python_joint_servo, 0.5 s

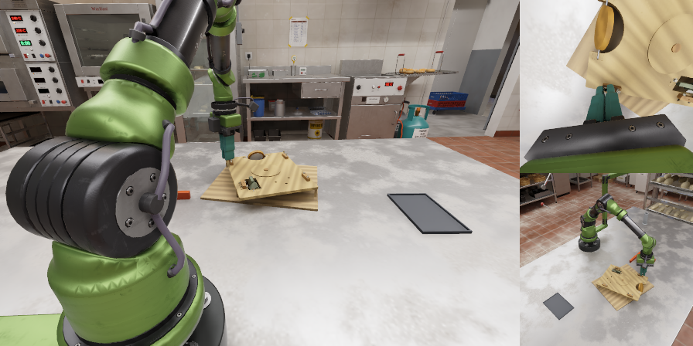R joints 21 44 24 82 -38 68 -136, 497 -47 61, 0 0 -100, -81 -58 0, 6. Camera -174 -122 314, 90 -2 -43, -3 -100 -1
arm.servo_j([0.365, 0.765, 0.418, 1.440, -0.669, 1.181, -2.380])
arm.gripper.move(0.006)

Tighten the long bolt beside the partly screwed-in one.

arm.servo_j([0.274, 0.755, 0.283, 1.422, -0.556, 1.169, -1.781])
